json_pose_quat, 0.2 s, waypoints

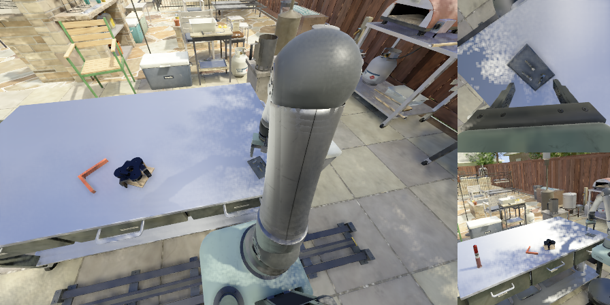R 394 -118 75, -1 1 -100, 43 90 1, 80. Base. Head -13 52. Camera 6 132 651, 60 -14 -78, -23 -97 0
{"arm": {"position": [0.394, -0.118, 0.075], "rotation": [0.005, -0.219, -0.976, -0.004], "gripper": 0.080}, "base": [0.000, 0.000, 0.000], "head": [-0.233, 0.902]}

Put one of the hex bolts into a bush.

{"arm": {"position": [0.394, -0.120, 0.067], "rotation": [0.004, -0.221, -0.975, -0.002]}}
